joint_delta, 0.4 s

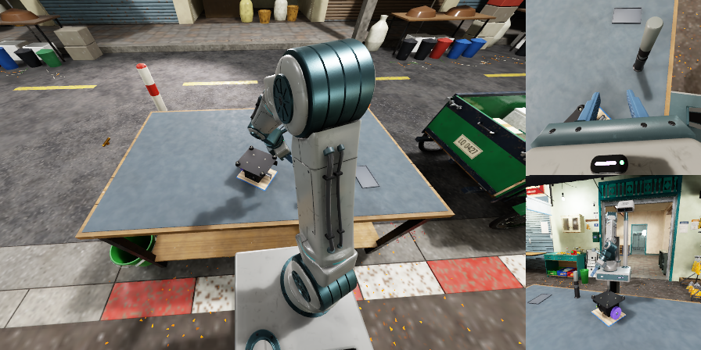R joints -21 19 -9 119 -44 48 -57, 508 -20 233, 18 -54 -82, -97 -23 -6, 48. Torso joints 512. Base. Camera -1 143 757, 62 -6 -78, -10 -99 0

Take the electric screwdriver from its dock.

R692436508508720448190509 B500500500
